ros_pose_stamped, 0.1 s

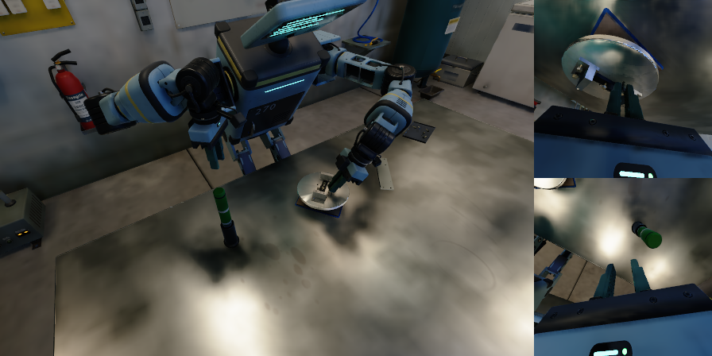R 413 -370 267, 0 0 -100, 72 -69 0, 28. L 516 -42 70, -22 -45 -87, 90 -43 0, 8. Base. Camera 934 -509 674, -65 35 -68, 52 86 -5
right_pose: {position: {x: 0.4126, y: -0.3698, z: 0.2666}, orientation: {x: 0.920, y: 0.391, z: 0.000, w: 0.001}}
right_gripper: {position: 0.0279}
left_pose: {position: {x: 0.5157, y: -0.0415, z: 0.0697}, orientation: {x: 0.817, y: 0.515, z: -0.220, w: 0.136}}
left_gripper: {position: 0.0082}
base: {forward: 0.0000, left: 0.0000, turn_left: 0.000}

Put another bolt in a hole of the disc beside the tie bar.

right_pose: {position: {x: 0.4127, y: -0.3697, z: 0.2666}, orientation: {x: 0.920, y: 0.391, z: 0.000, w: 0.001}}
left_pose: {position: {x: 0.5167, y: -0.0414, z: 0.0667}, orientation: {x: 0.817, y: 0.515, z: -0.220, w: 0.136}}
left_gripper: {position: 0.0000}
